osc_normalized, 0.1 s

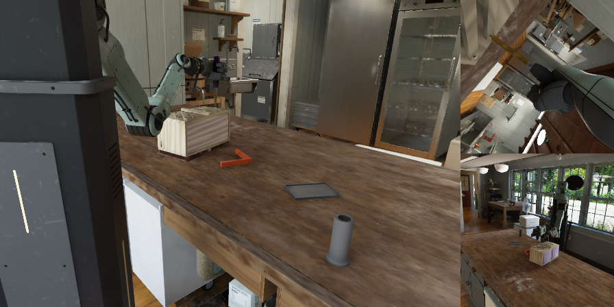R 779 -364 320, 9 -99 -7, 99 9 -6, 0, tips 44 76 123, 27 50 77, 7 48 77, -13 45 71. Base. Camera -622 -312 425, 95 -3 -32, -3 -100 2

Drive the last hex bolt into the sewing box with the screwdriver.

[0.000, 0.000, 0.000, 0.000, 0.000, 0.000, 1.00, 0.000, 0.000, 0.000, 0.000, 0.000, 0.000, 0.000, 0.000, 0.000, 0.000, 0.000, 0.000, 0.000, 0.000, 0.000]
